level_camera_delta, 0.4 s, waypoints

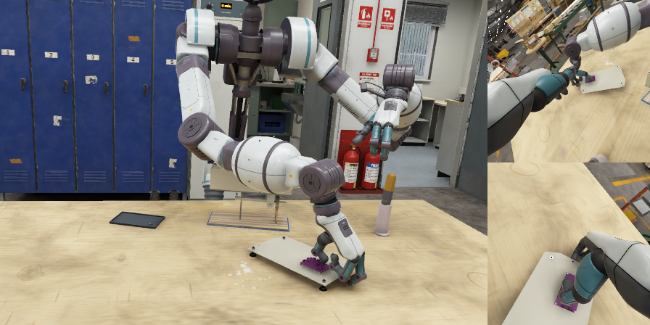R 255 514 1001, -17 93 33, 66 36 -66, 29, tips 25 25 133, 24 95 136, 9 55 93. L 407 258 1225, 0 100 0, 34 0 94, 0, tips 83 -118 99, 33 -101 130, 7 -105 137. Base. Camera 532, 2 24 97, 100 -6 0

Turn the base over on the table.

R495488504500500500498t499499501i500494499m500499499 L500500500t500500500i500500500m500500500 B500500500
